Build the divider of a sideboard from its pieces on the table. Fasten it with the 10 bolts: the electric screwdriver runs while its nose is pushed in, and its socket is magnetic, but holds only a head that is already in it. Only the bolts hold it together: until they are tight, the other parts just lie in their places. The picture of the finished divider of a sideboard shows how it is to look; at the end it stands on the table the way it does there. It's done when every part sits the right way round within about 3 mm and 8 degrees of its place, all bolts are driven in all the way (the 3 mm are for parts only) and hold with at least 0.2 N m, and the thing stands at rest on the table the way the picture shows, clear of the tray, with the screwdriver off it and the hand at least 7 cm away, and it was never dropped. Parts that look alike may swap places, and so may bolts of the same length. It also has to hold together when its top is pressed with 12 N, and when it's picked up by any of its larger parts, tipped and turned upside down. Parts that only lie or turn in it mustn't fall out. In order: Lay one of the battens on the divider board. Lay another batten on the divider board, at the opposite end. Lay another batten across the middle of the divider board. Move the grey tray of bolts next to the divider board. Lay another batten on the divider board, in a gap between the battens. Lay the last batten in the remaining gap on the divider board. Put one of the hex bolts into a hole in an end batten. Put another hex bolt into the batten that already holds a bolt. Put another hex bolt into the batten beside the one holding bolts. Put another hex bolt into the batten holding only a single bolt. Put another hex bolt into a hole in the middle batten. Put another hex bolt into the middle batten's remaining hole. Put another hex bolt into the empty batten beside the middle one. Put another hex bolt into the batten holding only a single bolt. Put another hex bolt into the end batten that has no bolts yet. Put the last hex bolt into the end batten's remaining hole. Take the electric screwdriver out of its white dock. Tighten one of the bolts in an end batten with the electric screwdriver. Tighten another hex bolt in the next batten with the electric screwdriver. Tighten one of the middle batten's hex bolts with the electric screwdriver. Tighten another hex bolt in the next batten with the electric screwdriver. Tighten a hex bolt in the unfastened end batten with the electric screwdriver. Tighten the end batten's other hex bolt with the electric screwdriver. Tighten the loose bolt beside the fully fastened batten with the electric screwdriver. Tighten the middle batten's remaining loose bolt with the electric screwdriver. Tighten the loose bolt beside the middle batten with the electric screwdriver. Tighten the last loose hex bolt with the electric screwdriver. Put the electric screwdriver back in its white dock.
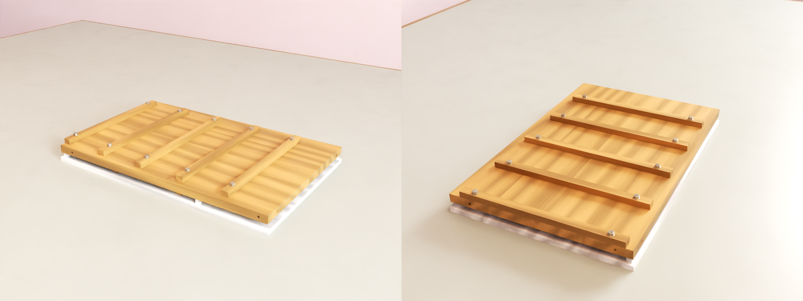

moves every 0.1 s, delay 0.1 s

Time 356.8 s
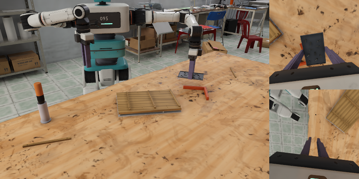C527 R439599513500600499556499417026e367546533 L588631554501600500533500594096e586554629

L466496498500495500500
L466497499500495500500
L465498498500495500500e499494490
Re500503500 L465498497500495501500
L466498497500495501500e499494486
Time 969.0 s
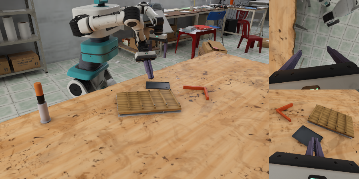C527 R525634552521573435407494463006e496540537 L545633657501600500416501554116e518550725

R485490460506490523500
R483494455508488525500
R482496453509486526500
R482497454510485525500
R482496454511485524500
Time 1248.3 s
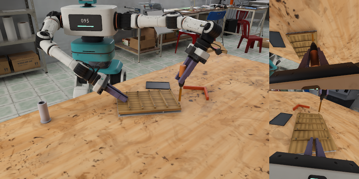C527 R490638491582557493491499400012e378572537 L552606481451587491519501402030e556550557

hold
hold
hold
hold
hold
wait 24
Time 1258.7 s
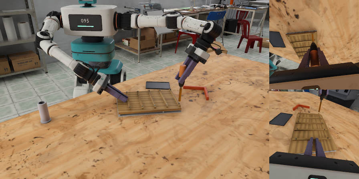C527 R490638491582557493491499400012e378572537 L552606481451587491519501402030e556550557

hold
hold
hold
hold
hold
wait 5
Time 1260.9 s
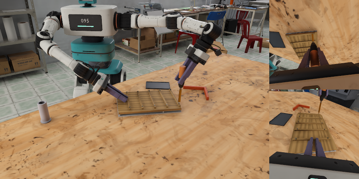C527 R490638491582557493491499400012e378572537 L552608481451587491519501402030e556550557

L500504499
L500503499
L500503499
hold
hold
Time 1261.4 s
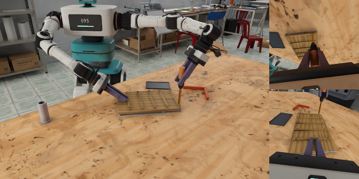C527 R490638491582557493491499400012e378572537 L552609481452587491519500402030e556551557

hold
hold
hold
hold
hold
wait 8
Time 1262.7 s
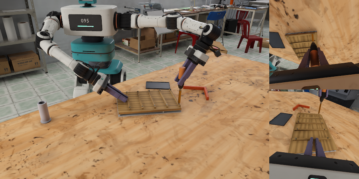C527 R490638491582557493491499400012e378572537 L552609481452587491519500402030e556551557

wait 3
L500504499
L500505499
L500506500
L500506500
L500507499
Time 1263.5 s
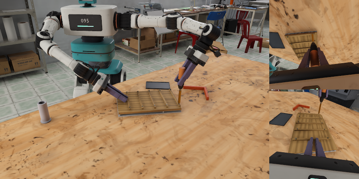C527 R490638491582557493491499400012e378572537 L552609481452587491519500402030e556551557

L501507499
hold
L501506499
hold
hold
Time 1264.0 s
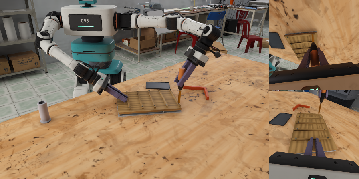C527 R490638492582557493491499400012e378572537 L552610481451587491519500402030e556551557

hold
hold
hold
hold
hold
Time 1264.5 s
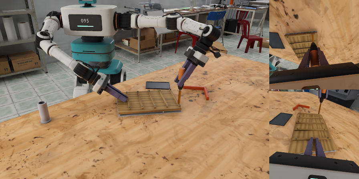C527 R490638492582557493491499400012e378572537 L552610481451587491519500402030e556551557

L501506499
hold
L500507499
L501509499
L501510499
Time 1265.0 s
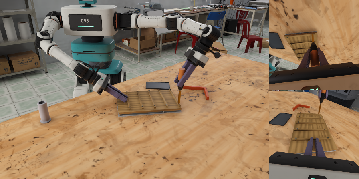C527 R490638492582557493491499400012e378572537 L552611481452587491519500402030e556551557

hold
L500509499
hold
hold
L501509499
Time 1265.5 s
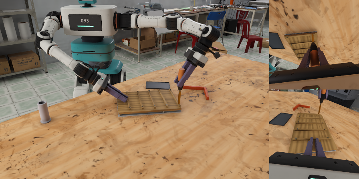C527 R490638492582557493491499400012e378572537 L551611481452587491519500402030e556551557

hold
hold
L501509498
hold
hold
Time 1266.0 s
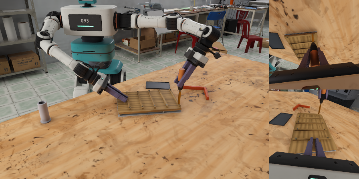C527 R490638492581557493491499400012e378572537 L552611481452587491519501402030e556551557

hold
L500509498
hold
L500509499
L501509499
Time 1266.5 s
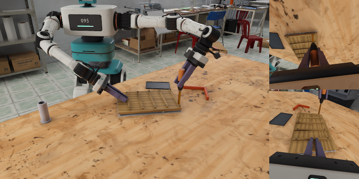C527 R490638492581557493491499400012e378572537 L551611481452587491519501402030e556551557

hold
hold
hold
L500509499
hold
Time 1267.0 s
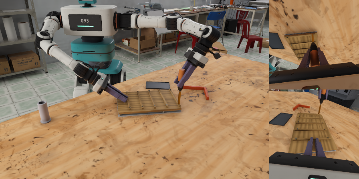C527 R490638492581557493491499400012e378572537 L552611481452587491519501402030e556552557

L501509499
L501509499
hold
hold
hold
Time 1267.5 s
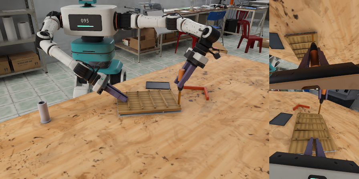C527 R490638492581557493491499400012e378572537 L552612481452587491520500402030e556552557

hold
hold
hold
hold
hold
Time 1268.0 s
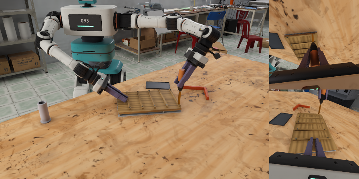C527 R490638492581558493491499400012e378572537 L552612481452587491519500402030e556552557

hold
hold
hold
hold
hold
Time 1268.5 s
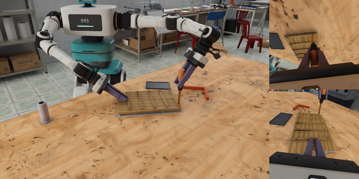C527 R490638492581557493491499400012e378572537 L552612481452587491519500402030e556552557

hold
L500509499501499500500
L500508499501498500500
L501506499500498501500
L501504499500498501500
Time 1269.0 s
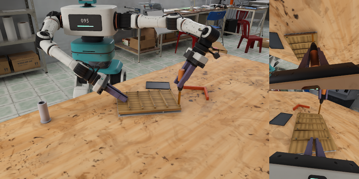C527 R490638492581557493491499400012e378572537 L551612481452587490521500402030e556552558

L501502498501498501500
L500501498501498500500
L500499499
L500496500
L501492501
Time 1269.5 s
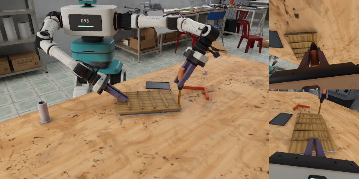C527 R490638492582557493491499400012e378572537 L551611481453587489524501403030e557551559

L500488505
L499489514
L498492526500501501500
L497495538500502501500
L495498547500502501500
